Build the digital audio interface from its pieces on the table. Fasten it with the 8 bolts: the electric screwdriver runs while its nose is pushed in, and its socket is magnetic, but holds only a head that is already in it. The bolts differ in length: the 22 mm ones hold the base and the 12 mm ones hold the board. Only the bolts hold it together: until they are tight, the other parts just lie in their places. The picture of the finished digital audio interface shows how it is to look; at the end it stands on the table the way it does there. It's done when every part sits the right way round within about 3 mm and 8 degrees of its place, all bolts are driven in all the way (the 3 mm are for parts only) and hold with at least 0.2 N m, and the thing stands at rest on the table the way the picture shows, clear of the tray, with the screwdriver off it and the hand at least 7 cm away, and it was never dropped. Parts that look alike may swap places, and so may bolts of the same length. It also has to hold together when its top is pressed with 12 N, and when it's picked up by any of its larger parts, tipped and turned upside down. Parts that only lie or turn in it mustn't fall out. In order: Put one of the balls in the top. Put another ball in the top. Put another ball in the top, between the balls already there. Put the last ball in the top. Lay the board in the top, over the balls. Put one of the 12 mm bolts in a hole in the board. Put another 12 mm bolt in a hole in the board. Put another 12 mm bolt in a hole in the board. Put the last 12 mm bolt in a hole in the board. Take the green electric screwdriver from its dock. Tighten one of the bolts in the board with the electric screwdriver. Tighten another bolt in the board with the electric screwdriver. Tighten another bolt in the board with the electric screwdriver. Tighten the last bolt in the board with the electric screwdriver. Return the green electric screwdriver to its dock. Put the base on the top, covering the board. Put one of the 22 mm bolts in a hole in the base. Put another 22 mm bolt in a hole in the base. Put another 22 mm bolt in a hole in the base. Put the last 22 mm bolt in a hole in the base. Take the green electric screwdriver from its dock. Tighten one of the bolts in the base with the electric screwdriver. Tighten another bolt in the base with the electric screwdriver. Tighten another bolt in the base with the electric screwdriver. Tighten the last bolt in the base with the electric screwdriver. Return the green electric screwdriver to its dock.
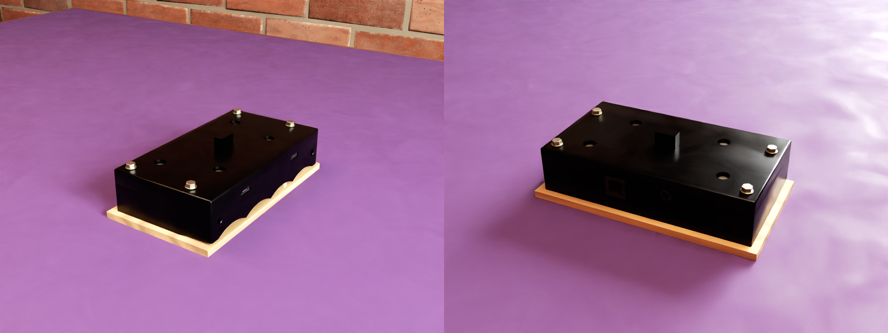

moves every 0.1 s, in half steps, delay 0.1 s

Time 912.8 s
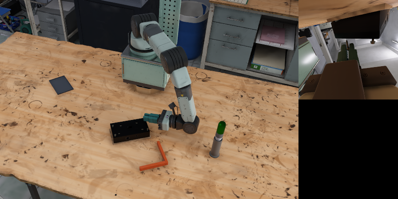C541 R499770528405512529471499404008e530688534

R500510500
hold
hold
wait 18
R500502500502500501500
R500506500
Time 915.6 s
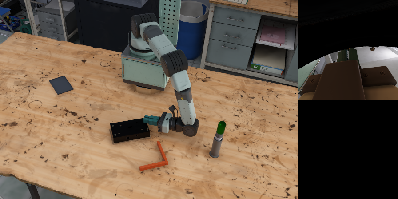C541 R500773528405511529471501404008e531693534

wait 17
R500500500500500500514
R500500500500500500506
hold
hold
hold
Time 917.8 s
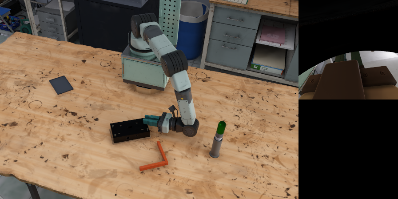C541 R500774528405511529471501404014e531693534

hold
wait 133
R500498500
R505490498
R514478496500500500504
R525460491498502495500
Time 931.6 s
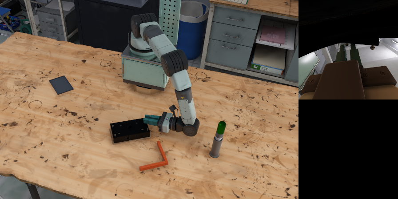C541 R500772528405511529471501404014e531692534

R537444486496506486512
R548438478492508477500
R556438473490510472509
R562438470488512468500
R565440469486514467509
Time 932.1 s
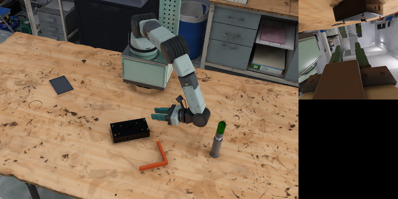C541 R511759524409526533466501406035e530676536

R570438468484514466500
R570440468484514466510
R572446469482514465500
R577450467481516464507
R582454463481516464500
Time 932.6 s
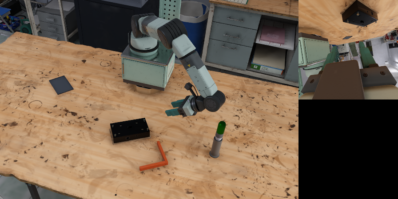C541 R531742515429560537453500412060e527660540

R586460460479516463500
R589464457475516462500
R592468457474516461500
R593474455473516462500
R596480454470516463500
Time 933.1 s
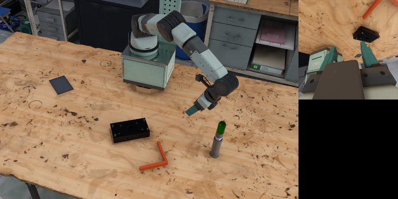C541 R554732504460587529441500419061e526653543

R597488452468516462500
R596492450468518462500
R590498451467518464500e499496502
R579504459471514470500
R548516474480508482500
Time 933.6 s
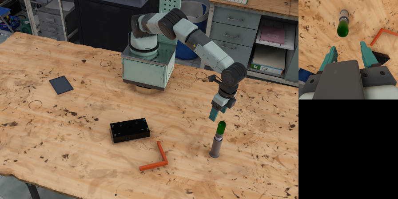C541 R579729491493600507429500430061e528651544

R524524486490504490500
R506518494
R501508498
hold
hold
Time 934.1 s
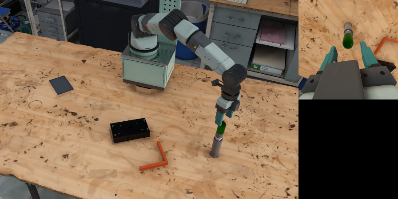C541 R584732488500600500427500432061e528652544

hold
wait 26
R500508500
R500522500
R500542500
R500558500
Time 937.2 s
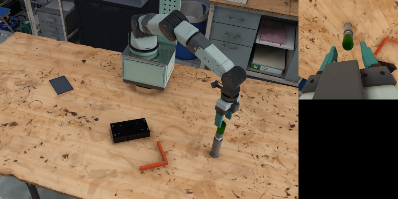C541 R584735488500600500427500432061e528653543

R500568500
R500568500
R500556500
R500542500
R500524500
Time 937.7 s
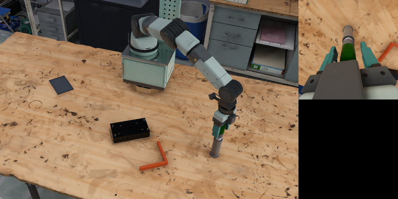C541 R584751488500600500427500432061e530660541

hold
hold
R501498498500500500460
R500500500500500500460
R500500500500500500460
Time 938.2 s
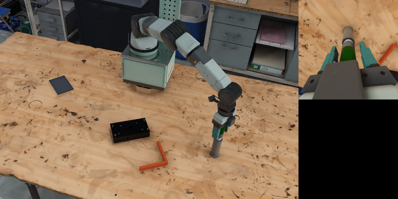C541 R584754488500600500427500432050e530662540

R500500500500500500460
R502500501500500500490
R502500501500500500490
R502500501500500500490
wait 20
R502496501
R502484501
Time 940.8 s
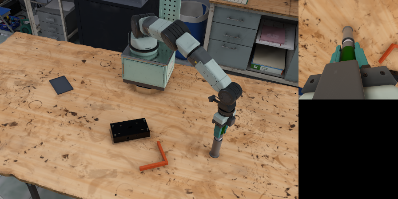C541 R584754488499600500427499432033e531662540

R502468501
R501444498
R501428498
R501418498
R499420502
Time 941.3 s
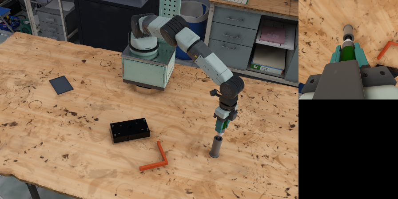C541 R584743488500600500427500432033e530657542

R496418500
R480428503
R448456512
R420482522e431440515
R408494527
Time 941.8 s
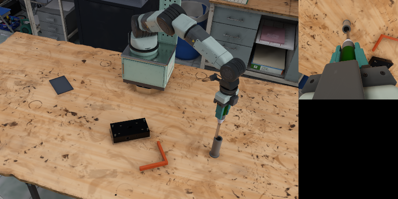C541 R579725490500600500427500432033e524645546

R403496527
R402498529
R401502528
R404506530
R403508532
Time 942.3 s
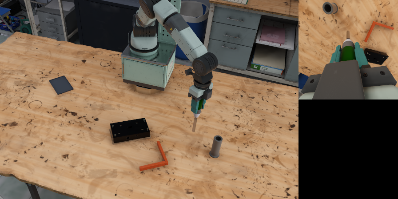C541 R554725497500600500427500432033e506631553

R400512532
R401516531
R404518530
R409518530
R408520532e451486523
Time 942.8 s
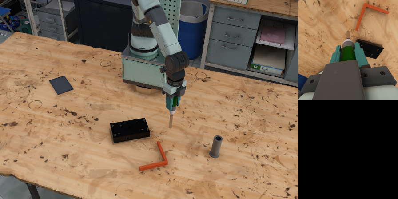C541 R528729505500600500427500432033e492623561

R411522529
R426524523
R447524514
R469522506
R489520503
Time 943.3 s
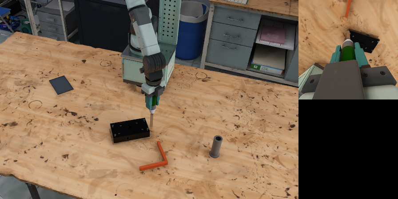C541 R507736511500600500427500432033e482621565

hold
R500502500
hold
hold
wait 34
R501498503499500502500
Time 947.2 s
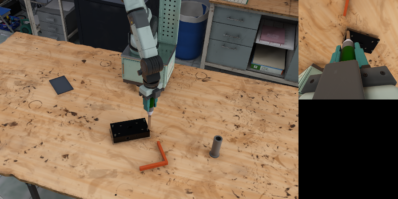C541 R506738512500600500427500432033e481622564

R501500514493500505500
R503502524488500509500
R504508525488500509500
R502512517492500507500
R500508509
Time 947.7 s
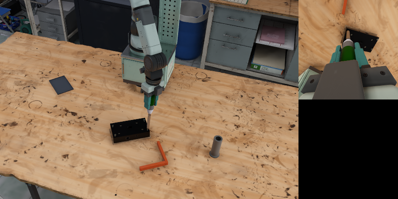C541 R507740516494600493427490432033e487619567

hold
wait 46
R502498501
R503498499
R503498499
hold
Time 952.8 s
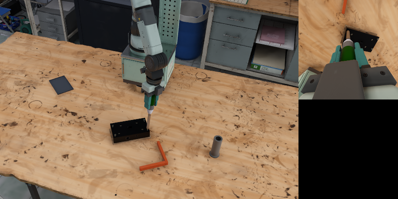C541 R507741517493599492427489432033e488618567

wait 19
R500500500
R500504500
R500508500
R500508500
R500508500
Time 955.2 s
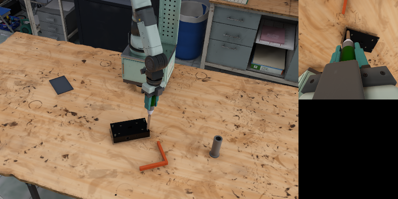C541 R507742516493599492427489432033e489619566

hold
hold
hold
R500506500
hold
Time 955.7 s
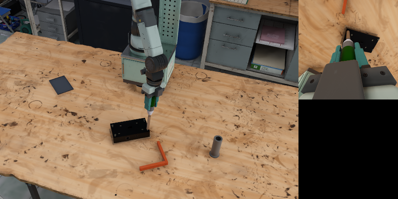C541 R507742516493599492427489432033e489619566

hold
hold
hold
hold
Re514500499
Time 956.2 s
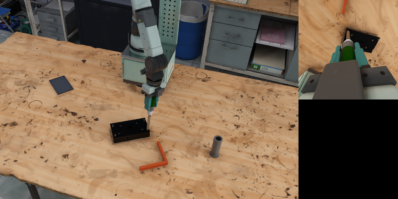C541 R507742516493599492427489432033e489619566

hold
hold
hold
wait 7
R496504495502500496500
R490504493506500494500
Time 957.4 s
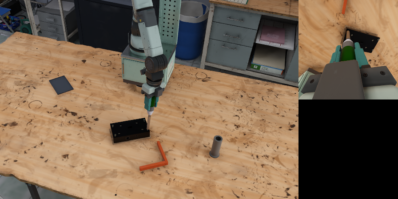C541 R507742516493599492427490432033e490619566

R486504488509500491500
R486506488510500490500
R489506492508500493500
R495506497
R498506499
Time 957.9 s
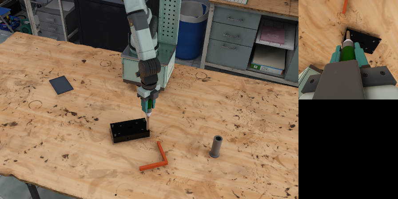C541 R504743514500600500427500431033e482622563

R498506499500500500500
R498506499
hold
R499506502
hold
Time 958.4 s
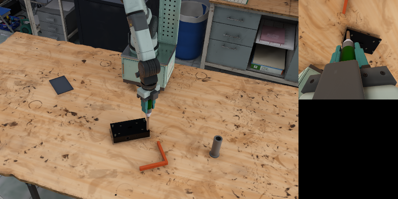C541 R504743514500600500427500431033e482623563

hold
R500506500
hold
hold
R497506501
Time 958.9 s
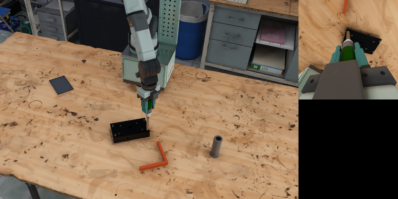C541 R504743514500600500427500431033e482623563

hold
hold
R500506500
hold
R500506500
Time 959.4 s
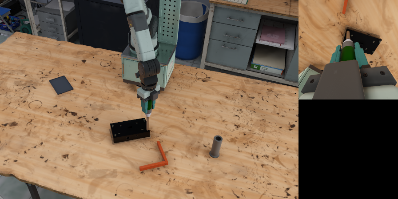C541 R504743514500600500427500431033e482623562

hold
R499506502
hold
R499506502
hold
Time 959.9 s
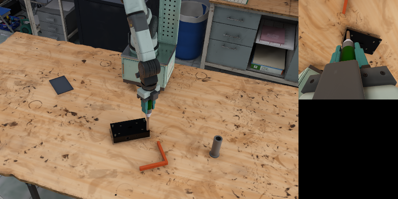C541 R504744514500600500427500431033e482623562

R498506499
hold
R500506500
R499508502
hold
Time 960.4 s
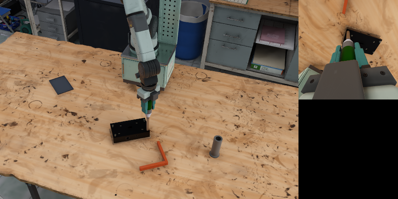C541 R504744514500600500427500431033e482623562

hold
hold
hold
hold
hold
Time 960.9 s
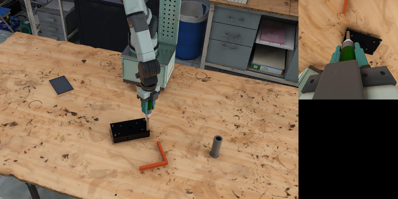C541 R504744514500600500427500431033e482623562

R500508500
hold
hold
hold
hold
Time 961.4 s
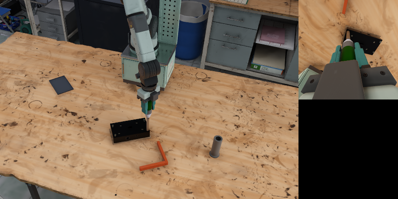C541 R504745514500600500427500431033e482623562

hold
hold
R499508502
hold
hold
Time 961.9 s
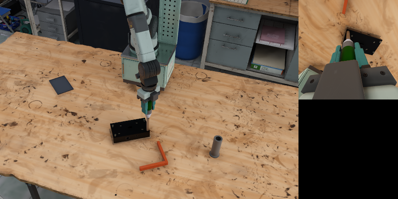C541 R504745514500600500427500431033e482624562

hold
hold
hold
hold
hold
hold
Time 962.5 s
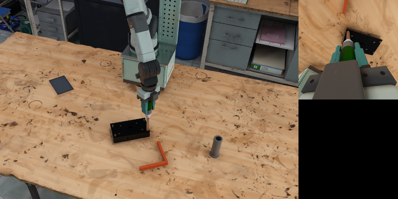C541 R504745514500600500427500431033e482624562

hold
hold
hold
R500508500
hold
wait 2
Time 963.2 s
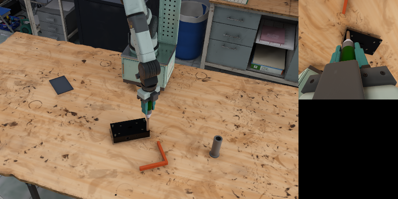C541 R504745514500600500427500431033e482624561

hold
hold
hold
Re547492501
hold
hold
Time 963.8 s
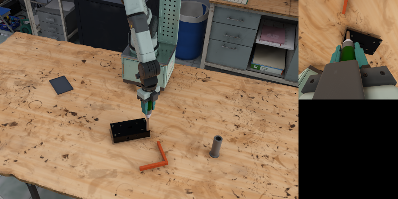C541 R504745514501600500427500431033e485623562

hold
hold
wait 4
R497504501
R497470501
R496428500
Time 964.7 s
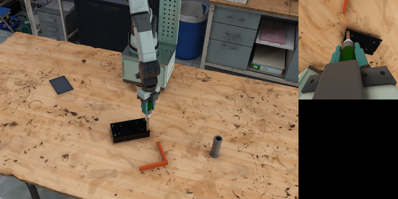C541 R504745514500600500427500431033e488622562

R496432500
R498466499
hold
hold
hold
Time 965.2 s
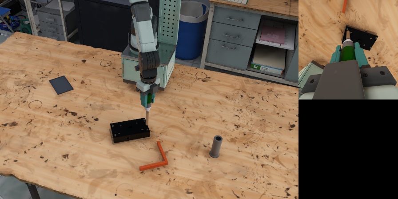C541 R503734514500600500427500431033e487617569

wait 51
R492498498
R481498494
R458502484501500503500
R439506478502500505500
R423508474503500506500
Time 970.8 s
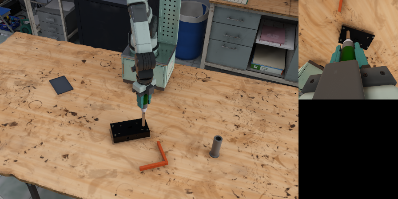C541 R497735511499600500427499431033e486618568

R416510470503500506500
R415510468502500508500
R418510471502500508500
R432508474502500505500
R443508480502500505500
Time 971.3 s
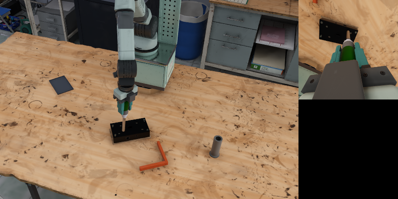C541 R478737504493600503427497431033e478624563

R464512487
R483514493
R495510497
hold
hold
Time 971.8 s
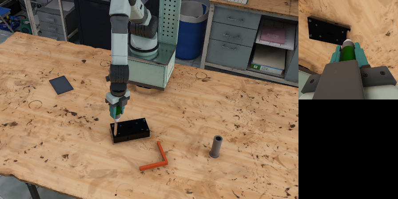C541 R469741501491600503428496431033e475627560

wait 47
R500500500
R500504500
R499508502
R499508502
R499510502
hold
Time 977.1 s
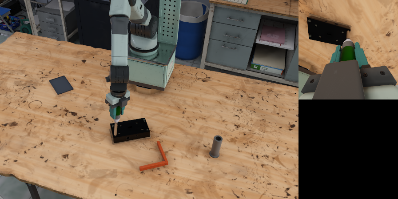C541 R469741501491600503428496431033e475628559

hold
hold
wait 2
R500508500
hold
hold
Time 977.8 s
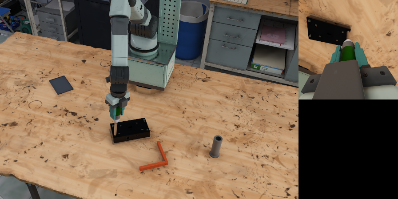C541 R469742501491599504427496431033e475628559

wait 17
R500508500
hold
hold
hold
hold
hold
hold
hold
hold
hold
hold
hold
hold
hold
hold
hold
R500502500
R500494500
R501488498
R501484498
